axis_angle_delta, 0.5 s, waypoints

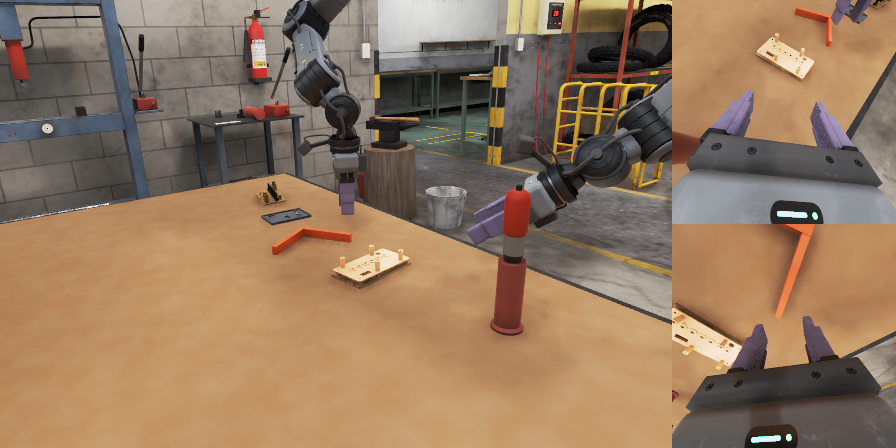R 293 -152 86, -1 -2 -100, -44 -90 2, 51. L 222 176 115, 49 -66 -57, -80 -60 0, 80. Base. Camera 819 714 400, -47 -82 -33, -86 51 -4

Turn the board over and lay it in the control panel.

right position: 0.3 -20.4 0.6; rotation: -0.08 0.01 -1.00 31.5; gripper: 8.6
left position: 0.0 0.0 0.0
base: 0.0 0.0 0.0
